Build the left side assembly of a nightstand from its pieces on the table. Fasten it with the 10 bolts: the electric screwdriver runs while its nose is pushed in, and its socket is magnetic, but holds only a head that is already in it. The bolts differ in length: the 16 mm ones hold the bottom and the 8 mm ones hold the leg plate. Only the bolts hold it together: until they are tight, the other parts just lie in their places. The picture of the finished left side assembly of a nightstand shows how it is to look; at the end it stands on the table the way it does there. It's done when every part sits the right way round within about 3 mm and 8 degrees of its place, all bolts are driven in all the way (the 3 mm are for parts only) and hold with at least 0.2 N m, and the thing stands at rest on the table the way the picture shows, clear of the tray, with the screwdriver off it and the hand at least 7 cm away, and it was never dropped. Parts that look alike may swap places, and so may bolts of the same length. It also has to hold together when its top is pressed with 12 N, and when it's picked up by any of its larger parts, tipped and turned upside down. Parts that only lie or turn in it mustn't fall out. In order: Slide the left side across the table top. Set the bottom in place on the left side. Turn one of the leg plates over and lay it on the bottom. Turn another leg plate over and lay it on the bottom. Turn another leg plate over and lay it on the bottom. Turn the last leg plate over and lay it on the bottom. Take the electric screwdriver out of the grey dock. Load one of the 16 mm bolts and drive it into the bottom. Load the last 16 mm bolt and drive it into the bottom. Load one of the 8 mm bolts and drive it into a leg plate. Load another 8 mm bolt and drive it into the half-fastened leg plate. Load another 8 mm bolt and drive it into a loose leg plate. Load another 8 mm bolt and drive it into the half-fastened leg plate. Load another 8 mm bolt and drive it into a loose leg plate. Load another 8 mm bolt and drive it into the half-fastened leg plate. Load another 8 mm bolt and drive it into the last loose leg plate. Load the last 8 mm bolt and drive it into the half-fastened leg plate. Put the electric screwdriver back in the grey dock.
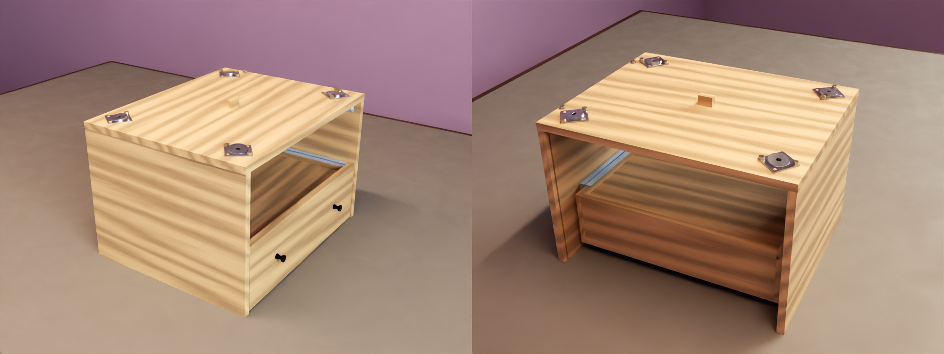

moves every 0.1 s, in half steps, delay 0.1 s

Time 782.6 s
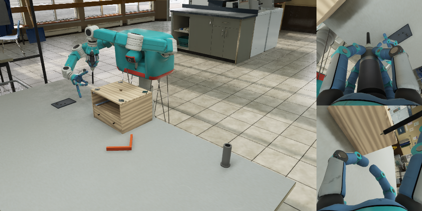C525 R370665692573527437443473422007t500489611i596500609m500510611r404500609e339630795 L394624677488599507443499418022t500515622i517500622m500480622r481500622e466580644

R426494510517488556500 L559462469498500497500t499476484i466507474m495530480r537506470
R425502502521486558500 L560464468t499476483i466507473m495530480r537506470
R425508494523484557500 L562468467498500497500t499476483i466507473m495530480r537506470
R431516490522482555500 L562472464t499476483i466507473m495530480r537506470
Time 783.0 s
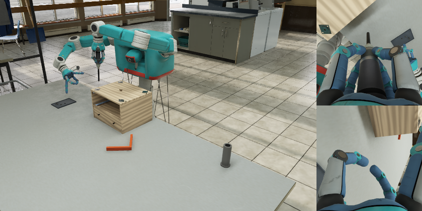C525 R353666695560562449464464414008t500489611i596500608m500511611r404500609e336613791 L406617670489599506443499418022t500515622i517500622m500480622r481500622e477577637

R434522486523480554500 L562474464499500498500t499476484i466507474m495530480r537506470
R437530484527478552500 L564474466498500497500t499476484i466507474m495530480r537506470
R442536481528476551500 L564476466t499476483i466507473m495530480r537506470
R449546481529476548500 L565478465498500497500t499476483i466507473m495530480r537506470
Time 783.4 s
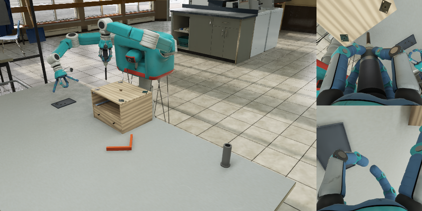C525 R339671693539586467488470406008t500489611i596500608m500511611r404500609e336606776 L418612663491599505443499418022t500515622i517500622m500480622r481500622e489574631

R455556482528476546500 L565480465t499476483i466507473m495530480r537506470
R466560484524480537500 L565482465498500497500t499476484i466507474m495530480r537506470
R475560488520484527500 L565482465t499476484i466507474m495530480r537506470
R486548493513490516500 L565484465498500497500t499476483i466507473m495530480r537506470
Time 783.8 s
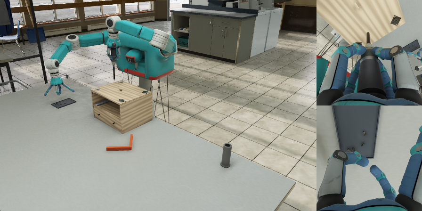C525 R327684689508600494514493401008t500489611i596500608m500511611r404500609e342607758 L434608654493600503443499418022t500515622i517500622m500480622r481500622e503574627

R493534497505496508500 L565486465t499476483i466507473m495530480r537506470
R498518501 L566488466497500499500t499476483i466507473m495530480r537506470
L566492466498500497500t499476484i466507474m495530480r537506470
L565496465498500497500t499476483i466507473m495530480r537506470
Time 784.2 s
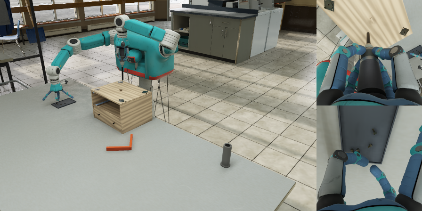C525 R324692688500600500519500402008t500489611i596500608m500511611r404500609e345612752 L448606645494600502443498418022t500515622i517500622m500480622r481500622e517574625

L565500465t499476483i466507473m495530480r537506470e568502506
L565506465498500497500t499476483i466507473m495530480r537506470
R501496502 L562512467t499476483i466507473m495530480r537506470
L552522471t499476484i466507474m495530480r537506470
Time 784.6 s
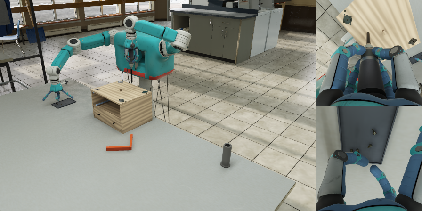C525 R324692688500600500519500402008t500489611i596500608m500511611r404500609e345612752 L462607637496600501443498418022t500515622i517500622m500480622r481500622e532575626

L544530476499500498500t499476484i466507474m495530480r537506470
L535530484t499476483i466507473m495530480r537506470
L523526492497500499500t499476483i466507473m495530480r537506470
L511518495t499476483i466507473m495530480r537506470
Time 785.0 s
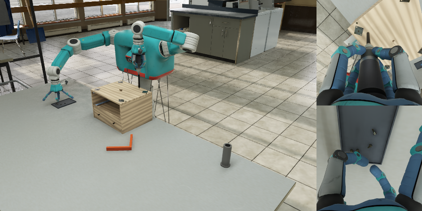C525 R324693688500600500519500402008t500489611i596500608m500511611r404500609e345612752 L472614632497600500443498418022t500515622i517500622m500480622r481500622e543578628

L504508499t499476484i466507473m495530480r537506470
L501500502t499476484i466507474m495530480r537506471
Lt499476484i466507474m495530480r537506471
Lt499476483i466507473m495530480r537506470
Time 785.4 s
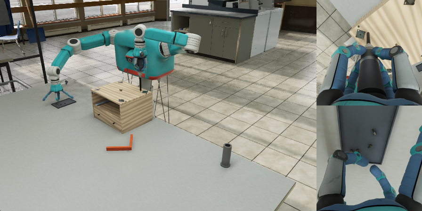C525 R324693688500600500519500402008t500489611i596500608m500511611r404500609e345612752 L473617631497600499443498418022t500515622i517500622m500480622r481500622e545579629

Lt499476484i466507474m495530480r537506470
Lt499476483i466507473m495530480r537506470
Lt499476483i466507473m495530480r537506470
Lt499476484i466507474m495530480r537506471
Lt499476484i466507474m495530480r537506471
Lt499476484i466507474m495530480r537506470
Lt499476484i466507474m495530480r537506470
Lt499476483i466507473m495530480r537506470
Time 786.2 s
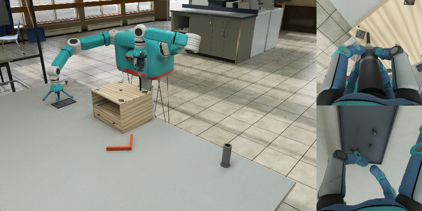C525 R324692688500600500519500402008t500489611i596500608m500511611r404500609e345612752 L473617631497600499443498418022t500515622i517500622m500480622r481500622e545579628

Lt499476483i466507473m495530480r537506470
Lt499476484i466507473m495530480r537506470
Lt499476484i466507473m495530480r537506470
Lt499476484i466507474m495530480r537506471
L504496502t499476484i466507474m495530480r537506471
L509496503t499476484i466507474m495530480r537506470
L514496503t499476484i466507474m495530480r537506470
L515496505t499476484i466507474m495530480r537506470
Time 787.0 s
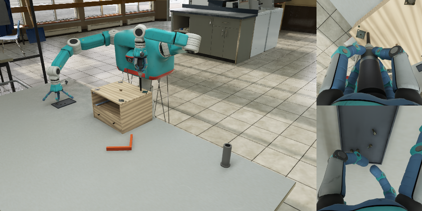C525 R324693688500600500519500402008t500489611i596500608m500511611r404500609e345612752 L474617631497600499443498418022t500515622i517500622m500480622r481500622e546579629

L512496504t499476484i466507473m495530480r537506470
L507496503t499476483i466507473m495530479r537506470
L504496502t499476483i466507473m495530479r537506470
L501498502t499476484i466507473m495530480r537506470
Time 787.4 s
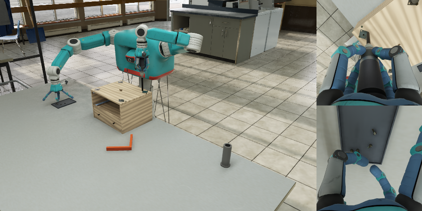C525 R324692688500600500519500402008t500489611i596500608m500511611r404500609e345612752 L476618631497600499443498418022t500515622i517500622m500480622r481500622e548579630

L501498502t499476484i466507473m495530480r537506470
L501500502t499476484i466507473m495530480r537506470
Lt499476484i466506473m495530480r537506470
L501498502t499476484i466506473m495530480r537506470
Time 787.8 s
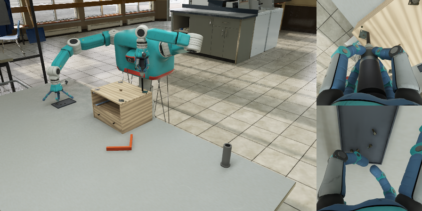C525 R324693688500600500519500402008t500489611i596500608m500511611r404500609e345612752 L476618631497600499443498418022t500515622i517500622m500480622r481500622e548580630

L501498502t499476484i466506473m495530480r537506470
L501500502t499476483i466506473m495530479r537506470
Lt499476483i466506473m495530479r537506470
Lt499476484i466506473m495530480r537506470
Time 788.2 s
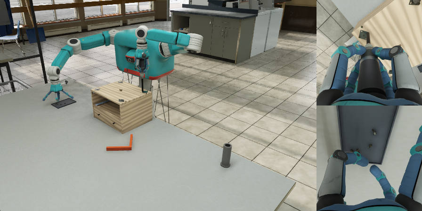C525 R324693688500600500519500402008t500489611i596500608m500511611r404500609e345612752 L476619631497600499443498418022t500515622i517500622m500480622r481500622e548580630

Lt499476484i466506473m495530480r537506470
Lt499476484i466506473m495530480r537506470
Lt499476484i466506473m495530480r537506470
Lt499476483i466506473m495530479r537506470
Lt499476483i466506473m495530479r537506470
L501498502t499476484i466506473m495530480r537506470
L501502502t499476484i466506473m495530480r537506470
L501506502t499476484i466506473m495530480r537506470
L501510502t499476483i466506473m495530479r537506470
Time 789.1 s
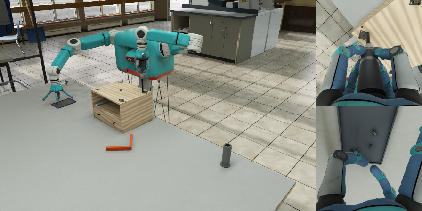C525 R324692688500600500519500402008t500489611i596500608m500511611r404500609e345612752 L476620631497600499443498418022t500515622i517500622m500480622r482500622e548580630

Lt499476484i466506474m495530480r537506470
Lt499476484i466506474m495530480r537506471
Lt499476484i466506473m495530480r537506471
Lt499476484i466506474m495530480r537506471
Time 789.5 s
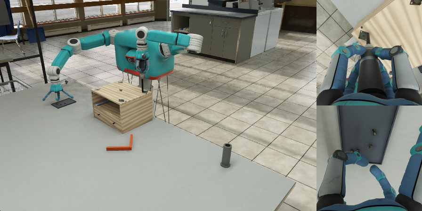C525 R324692688500600500519500402008t500489611i596500608m500511611r404500609e345612752 L476621631497600499443498418022t500515622i517500622m500480622r482500622e548580630

Lt499476484i466506473m495530480r537506470
L501506502t499476484i466506474m495530480r537506471
Lt499476484i466506474m495530480r537506471
Lt499476484i466506473m495530480r537506470
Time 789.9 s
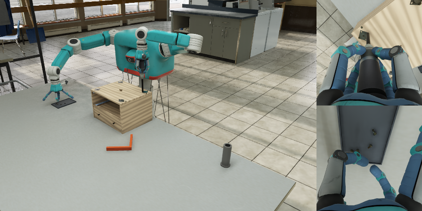C525 R324692688500600500519500402008t500489611i596500608m500511611r404500609e345612752 L476621631497600499443498418022t500515622i517500622m500480622r482500622e548580630

L503506501t499476484i466506473m495530480r537506470
Lt499476484i466506474m495530480r537506471
L501506502t499476484i466506473m495530480r536506471
L500506500t499476484i466506473m495530480r536506471
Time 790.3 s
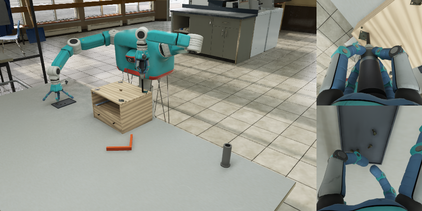C525 R324692688500600500519500402008t500489611i596500608m500511611r404500609e345612752 L476621631497600499443497418022t500515622i517500622m500480622r481500622e549580630

Lt499476484i466506473m495530480r537506470
L501506502t499476484i466506474m495530480r537506471
L501508502t499476484i466506474m495530480r536506472
Lt499476484i466506473m495530480r537506471
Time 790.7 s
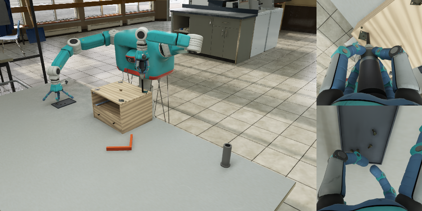C525 R324692688500600500519500402008t500489611i596500608m500511611r404500609e345612752 L476621631497600499443498418022t500515622i517500622m500480622r482500622e548580630

Lt499476484i466506474m495530480r537506471
Lt499476484i466506473m495530480r537506471
Lt499476484i466506473m495530480r537506471
Lt499476484i466506474m495530480r537506471
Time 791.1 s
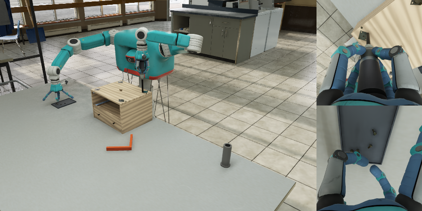C525 R324692688500600500519500402008t500489611i596500608m500511611r404500609e345612752 L476621631497600499443497418022t500515622i517500622m500480622r482500622e548581630

L503508501t499476484i466506474m495530480r537506471
Lt499476484i466506473m495530480r537506471
L500506500t499476485i466506474m495530480r536506472
L500506500t499476485i466506474m495530480r536506472
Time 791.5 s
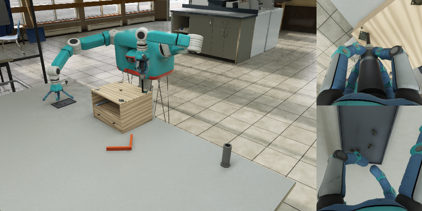C525 R324692688500600500519500402008t500489611i596500608m500511611r404500609e345612752 L476622631497600499443497418022t500515622i517500622m500480622r482500622e549581630

Lt499477485i465506474m495530480r537506471
L501508502t499476484i465506473m495530480r537506471
Lt499476484i466506474m495530480r536506472
Lt499476484i466506474m495530480r536506472
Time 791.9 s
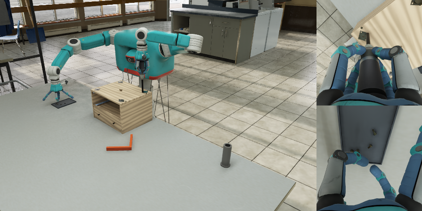C525 R324692688500600500519500402008t500489611i596500608m500511611r404500609e345612752 L476622631497600499443497418022t500515622i517500622m500480622r482500622e549581630

Lt499477484i466506473m495530480r536506471
R500498500 Lt499477484i465506473m495530480r537506471
R501502502500498500500 Lt499476484i466506473m495530480r537506471
R503508505500496500500 Lt499477485i466506474m495530480r536506472
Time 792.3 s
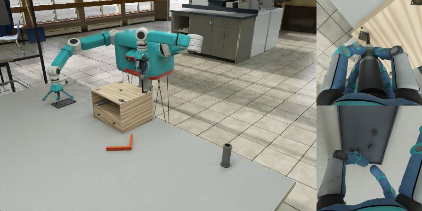C525 R324692688500600500519500402008t500489611i596500608m500511611r404500609e345612752 L476622631497600499443497418022t500515622i517500622m500480622r481500622e549581630

R507518507500494500500 Lt499477485i466506474m495530480r536506472
R508526509500492500500 Lt499477485i466506474m495530480r536506472
R508528509500492500500 Lt499477485i465506474m495530480r537506471
R505526508 Lt499477485i465506474m495530480r537506471
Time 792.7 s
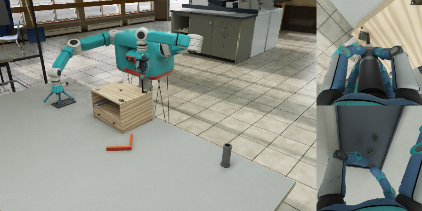C525 R325697689500600500523500403008t500489611i596500608m500511611r404500609e345614753 L476622631497600498443497418022t500515622i517500622m500480622r481500622e549581630

R503520505500498500500 Lt499477485i465506474m495530480r536506472
R502516503 Lt499477485i465506474m495530480r536506472
R501510502 Lt499477484i465506473m495530479r536506471
R502508499 Lt499477484i466506473m495530480r537506471
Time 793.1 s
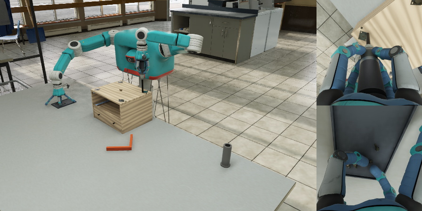C525 R326702691500600500525500403008t500489611i596500608m500511611r404500609e345617753 L476622631497600499443497418022t500515622i517500622m500480622r481500622e549581630

R502504499 Lt499477485i466506474m495530480r536506472
R502502499 Lt499477485i466506474m495530480r536506472
Lt499477485i466506474m495530480r536506472
Rt500499501m500501501 Lt499477485i465506474m495530480r537506471
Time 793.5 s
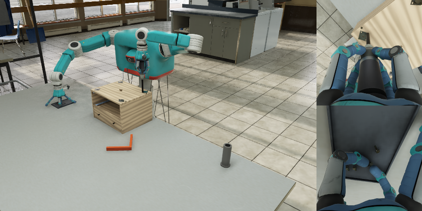C525 R326703691500600500525500403007t500490611i596500608m500510610r404500609e346618753 L476622631497600498443497418022t500515622i517500622m500480622r481500622e549581630

Lt499477485i465506474m495530480r537506471
Rm500502501 Lt499477485i465506474m495530480r536506472
Lt499477485i465506474m495530480r536506472
Rt500498502 Lt499477485i465506474m495530480r536506472
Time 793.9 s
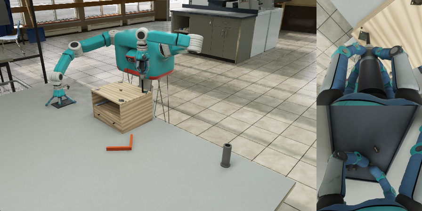C525 R326703691500600500525500403007t500490610i596500608m500510610r404500609e346618753 L476622631497600498443497418022t500515622i517500622m500480622r481500622e549581630

Rt500504501m500496501 Lt499477484i466506473m495530480r537506471
Lt499477484i466506473m495530480r537506471
Rt500504501 Lt499477485i466506474m495530480r536506472
Rt500504500m500496500 Lt499477485i466506474m495530480r536506472
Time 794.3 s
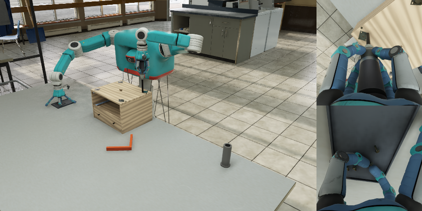C525 R326703691500600500525500403004t500491611i596500608m500509611r404500609e346618753 L476622631497600498443497418022t500515622i517500622m500480622r481500622e549581630

Rt500499500m500499500 Lt499477485i466506474m495530480r536506472
Rt500499500i499500501r501500501 Lt499477485i466506474m495530480r537506472
Rr502500502 Lt499477485i466506474m495530480r537506472
Lt499477485i466506474m495530480r536506472
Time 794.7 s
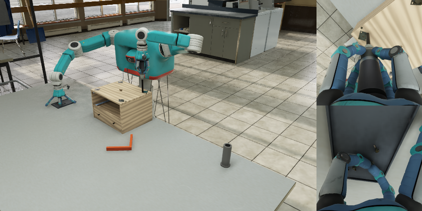C525 R326703690500600500525500403000t500494610i596500609m500506610r404500609e346618753 L476622631497600498443497418022t500515622i517500622m500480622r481500622e549581630

Ri499500501 Lt499477485i466506474m495530480r536506472
Rt500502500m500498499r502500502 Lt499477485i466506474m495530480r536506472
Rt500503498i497500503m500496497r504500503 Lt499477484i466506473m495530480r537506471
Ri495500504r505500504 Lt499477484i466506473m495530480r537506471
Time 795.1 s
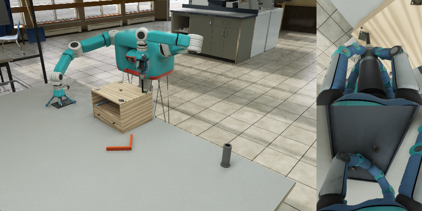C525 R326703690500600500525500403000t500494610i595500610m500506610r406500610e346618753 L476622631497600498443497418022t500515622i517500622m500480622r481500622e549581630

Ri495500504m500495497 Lt499477485i466506474m495530480r536506472
R499498503t500503498i495500504r505500504 Lt499477485i466506474m495530480r536506472
R499494503i495500504m500494496r506500504 Lt499477485i466506474m495530480r536506472
R501486502i495500504 Lt499477484i466506473m495530479r537506471
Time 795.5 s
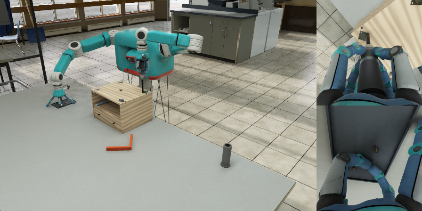C525 R326703691500600500525500403000t500494610i591500613m500506610r410500614e346618753 L476622631497600499443497418022t500515622i517500622m500480622r481500622e549581630

R500476500 Lt499477484i466506473m495530480r537506471
R500472500r505500503 Lt499477485i466506474m495530480r536506472
R500474500i498500501r506500503 Lt499477485i466506474m495530480r536506472
R500482500 Lt499477485i466506474m495530480r536506472
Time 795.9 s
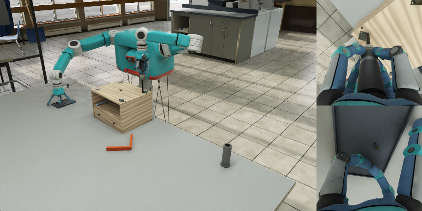C525 R326700691500600500525500403000t500494610i586500617m500506610r416500617e345616754 L476622631497600499443497418022t500515622i517500622m500480622r481500622e549581630

R502490499r504500502 Lt499477484i466506473m495530480r537506471
Ri497500501r504500502 Lt499477484i466506473m495530480r537506471
Ri496500502r504500502 Lt499477485i466506474m495530480r536506472
R500496500i496500502 Lt499477485i466506474m495530480r536506472
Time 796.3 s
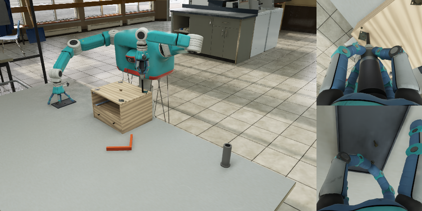C525 R326698691500600500525500403000t500494610i582500619m500506610r423500621e344615754 L476622631497600499443497418022t500515622i517500622m500480622r481500622e549581630

Ri495500503 Lt499477485i466506474m495530480r536506472
Lt499477484i466506473m495530480r537506471
Lt499477484i466506474m495530480r537506471
Ri499500500 Lt499477485i466506474m495530480r536506472
Lt499477485i465506474m495530480r536506472
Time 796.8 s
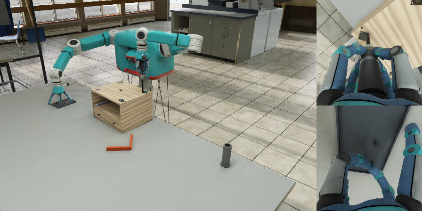C525 R326698691500600500525500403000t500494610i577500622m500506610r424500622e344614754 L476622631497600499443497418022t500515622i517500622m500480622r481500622e549581630

Lt499477485i465506474m495530480r536506472
Ri499500500 Lt499477484i466506474m495530480r537506471
Lt499477484i466506474m495530480r537506471
Lt499477485i466506474m495530480r536506472
Lt499477485i465506474m495530480r536506472
Lt499477485i465506474m495530480r536506472
Lt499477484i466506474m495530480r537506471
Lt499476484i466506474m495530480r537506471
Lt499477485i466506474m495530480r536506472
Lt499477485i465506474m495530480r536506472
Lt499477485i465506474m495530480r536506472
Lt499477484i466506474m495530480r537506471
Lt499476484i466506474m495530480r537506471
Lt499477485i465506474m495530480r536506472
Lt499477485i465506474m495530480r536506472
Lt499477485i465506474m495531480r536506472
Lt499476484i466506474m495530480r537506471
Lt499476484i466506474m495530480r537506471
Lt499477485i465506474m495531480r536506472
Lt499477485i465506474m495531480r536506472
Lt499477485i465506474m495531480r536506472
Lt499477484i466506474m495530480r537506471
Lt499476484i466506474m495530480r537506471
Lt499476484i465506474m495531480r536506472
Lt499477485i465506474m495531480r536506472
Lt499477485i465506474m495531480r536506472
Lt499477484i465506473m495531479r537506471
Lt499476484i466506474m495531480r537506471
Lt499477484i466506474m495531480r536506472
Lt499477485i465506474m495531480r536506472
Lt499477485i465506474m495531480r536506472
Lt499476484i465506474m495531480r537506471
Lt499476484i465506474m495531480r537506471
Lt499477485i465506474m495531480r536506472
Lt499477485i465506474m495531480r536506472
R502492499500502500500 L500506500t499477484i465506473m495531479r536506471
R503482501500506500500 L500504500t499476484i465506474m495531480r537506471
R507468503500510500500 L501500502t499476484i465506474m495531480r537506471
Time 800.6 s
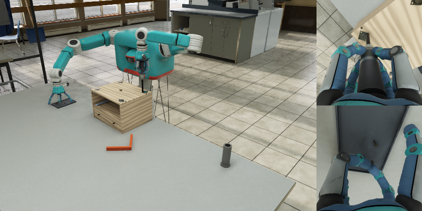C525 R326697691500600500524500403000t500494610i575500622m500506610r424500622e344614754 L476622631497600499443497418022t500515622i517500622m500480622r481500622e549581629

R514452503500510500500 L501492502t499476484i465506474m495531480r536506472
R522442505499506496500 L501484502t499477484i465506473m496531479r536506471
R528440506500504488500 L498476501t499477484i465506473m496531479r537506470
R532446508498506482500 L493462504t499476484i465506474m495531480r537506471
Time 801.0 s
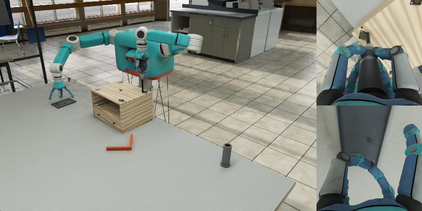C525 R330687691502600500518499402000t500494610i575500622m500506610r424500622e342608757 L476620631498600499443498418022t500515622i517500622m500480622r481500622e548580629

R533454510498510475500 L486452512501500502500t499476483i465506473m496531479r536506471
R534464509497512471500 L475448516t499476483i465506473m496531479r536506471
R535474506498514468500 L460450523501500502500t499476484i465506473m496531479r537506471
R535478506497514466500 L449456531t499476484i465506473m496531479r537506471
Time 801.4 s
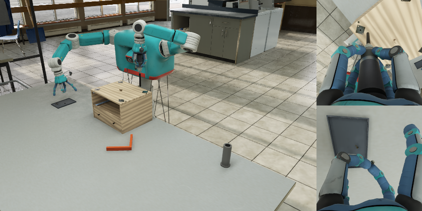C525 R336679692518598498512495401000t500494610i576500622m500506610r424500622e340605762 L472612633497600500443498418022t500515622i517500622m500480622r481500622e544578628

R535478506494512466500 L440464537502498503500t499476484i465506473m496531479r536506471
R537480505494510466500 L435472540t499476484i465506473m496531479r536506471
R537484505493510467500 L432480542502498503500t499476484i465506473m496531479r536506471
R537488505493512467500 L431486540t499476484i465506473m496531479r537506471
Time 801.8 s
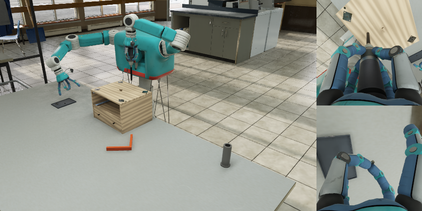C525 R345674693545589491499490401000t500494610i576500622m500506610r424500622e339607766 L458604641495600501444498417022t500515622i517500622m500480622r481500622e529575626

R537488505492514469500 L431488540504498502500t499476484i465506473m496531479r537506471
R538488504492514469500 L432490542t499476483i465506473m496531479r536506471
R540488503491514468500 L432494542502498503500t499476483i465506473m496531479r536506471
R538492504489514469500 L432498542t499476484i465506473m496531479r536506471
